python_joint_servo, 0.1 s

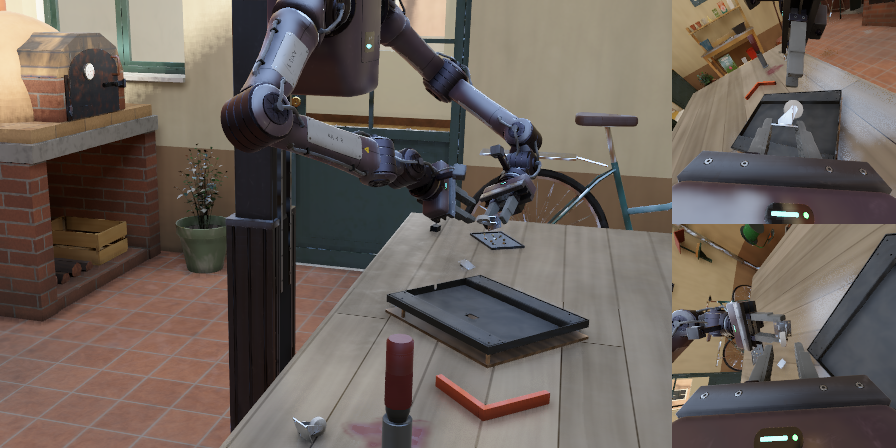R joints -7 56 -51 124 0 -15 89, 360 -42 973, 55 67 -50, 11 -66 -75, 30. L joints 40 40 -71 80 -49 32 167, 413 17 941, -17 -90 -40, -83 36 -44, 33. Torso joints 880. Base. Camera 531 -1649 1367, -26 93 -26, 96 28 1
right.servo_j([-0.130, 0.984, -0.883, 2.162, 0.008, -0.267, 1.556])
right.gripper.move(0.030)
left.servo_j([0.701, 0.701, -1.240, 1.394, -0.852, 0.565, 2.910])
left.gripper.move(0.033)
torso.move(0.880)
base.move(0.000, 0.000, 0.000)

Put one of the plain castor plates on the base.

right.servo_j([-0.128, 0.978, -0.885, 2.156, 0.007, -0.267, 1.554])
left.servo_j([0.693, 0.689, -1.225, 1.378, -0.860, 0.575, 2.903])
left.gripper.move(0.001)
